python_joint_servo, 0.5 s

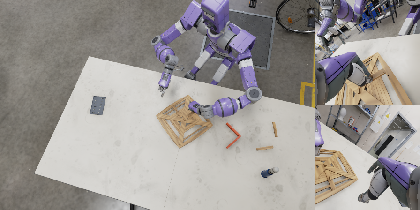R joints 81 27 -49 118 26 -84 41, 559 -19 162, 24 9 -97, 91 33 26, 49, tips 15 3 124, 15 90 125, 6 44 74, -10 40 66. L joints 105 58 -82 91 116 -69 -73, 495 205 77, 2 -1 -100, 13 99 -1, 0, tips 15 -38 125, 16 -54 126, 7 -43 68, -10 -41 61. Torso joints 354. Base. Camera 1108 520 1689, -26 -30 -92, -70 72 -3
right.servo_j([1.422, 0.471, -0.850, 2.054, 0.459, -1.460, 0.721])
right.gripper.move(0.049)
right.move_thumb(0.015, 0.003, 0.124)
right.move_index(0.015, 0.090, 0.125)
right.move_middle(0.006, 0.044, 0.074)
right.move_ring(-0.010, 0.040, 0.066)
left.servo_j([1.829, 1.006, -1.426, 1.588, 2.032, -1.196, -1.274])
left.gripper.move(0.000)
left.move_thumb(0.015, -0.038, 0.125)
left.move_index(0.016, -0.054, 0.126)
left.move_middle(0.007, -0.043, 0.068)
left.move_ring(-0.010, -0.041, 0.061)
torso.move(0.354)
base.move(0.000, 0.000, 0.000)

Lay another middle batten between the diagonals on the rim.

right.servo_j([1.423, 0.469, -0.852, 2.054, 0.457, -1.463, 0.722])
right.move_middle(0.006, 0.043, 0.074)
left.servo_j([1.828, 1.008, -1.425, 1.588, 2.033, -1.196, -1.276])
left.move_thumb(0.016, -0.043, 0.123)
left.move_index(0.017, -0.048, 0.124)
left.move_middle(0.007, -0.043, 0.069)
left.move_ring(-0.010, -0.041, 0.062)
base.move(-0.004, 0.010, -0.012)
